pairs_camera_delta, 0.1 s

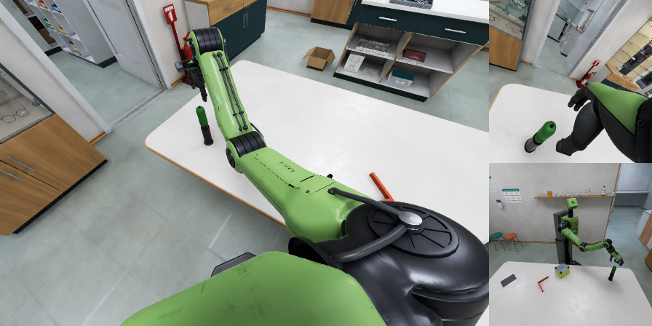R -164 -263 649, -2 53 85, -50 -74 45, 70, tips 15 5 124, 24 89 125, 6 90 125, -10 40 66. Base. Head -22 56. Camera 1435, 0 -56 -83

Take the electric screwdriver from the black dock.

position x=+0 y=+0 z=+0 grip=+1 thumb thumb_x=+0 thumb_y=+0 thumb_z=+0 index index_x=+0 index_y=+1 index_z=+0 middle middle_x=+0 middle_y=+0 middle_z=+0 ring ring_x=+0 ring_y=+0 ring_z=+0 | head pan=+0.0 tilt=-0.2
